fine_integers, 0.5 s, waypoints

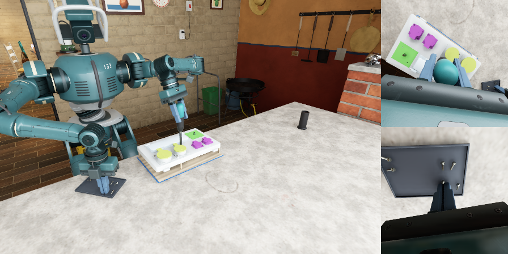R 510 -119 15, 1 0 -100, 61 79 0, 2. L 497 209 195, 33 12 -94, 36 -93 0, 34. Base. Camera 1163 -209 530, -74 51 -43, 57 82 -1
50978,-11941,1510,10090,29646,27,172,49733,20909,19483,-29794,-5536,-5424,3439,0,0,0

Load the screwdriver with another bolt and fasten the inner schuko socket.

50156,-12243,2903,12421,29746,1511,37,49590,20165,21823,-30045,-5641,-5262,33,11,-20,0
